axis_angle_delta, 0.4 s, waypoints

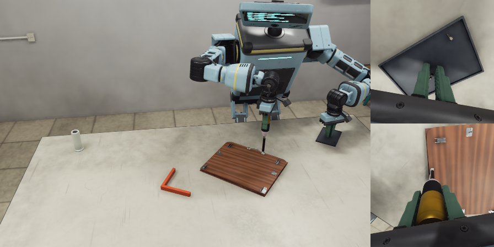R 510 -128 180, 0 1 -100, 87 -50 -1, 35. L 388 246 16, -1 0 -100, 18 -98 0, 11. Base. Camera 1791 -573 995, -85 6 -52, 8 100 -3

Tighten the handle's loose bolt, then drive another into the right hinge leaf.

right position: 0.0 0.0 0.1; gripper: 2.5
left position: -0.2 0.0 0.9; rotation: 0.18 -0.98 -0.04 0.1
base: 0.0 0.0 0.0
